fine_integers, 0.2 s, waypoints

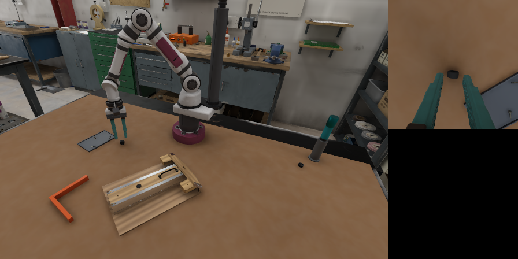R 212 -255 49, 8 8 -99, 65 -76 -1, 31. Camera 785 337 599, -78 -30 -55, -39 92 4
21193,-25517,4909,-29027,-10660,-1647,3073

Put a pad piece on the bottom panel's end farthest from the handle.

21506,-25353,5111,-29455,-10814,-6,3074
